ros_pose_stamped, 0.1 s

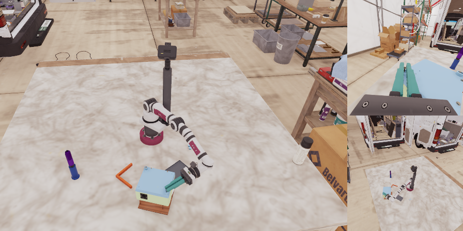R 416 442 226, 91 -38 -16, -39 -92 0, 6. Camera 1042 869 1292, -65 -43 -63, -57 82 3
pose: {position: {x: 0.4163, y: 0.4424, z: 0.2258}, orientation: {x: 0.747, y: -0.149, z: 0.635, w: 0.129}}
gripper: {position: 0.0062}

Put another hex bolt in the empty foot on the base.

pose: {position: {x: 0.4163, y: 0.4424, z: 0.2228}, orientation: {x: 0.748, y: -0.149, z: 0.634, w: 0.129}}
gripper: {position: 0.0000}
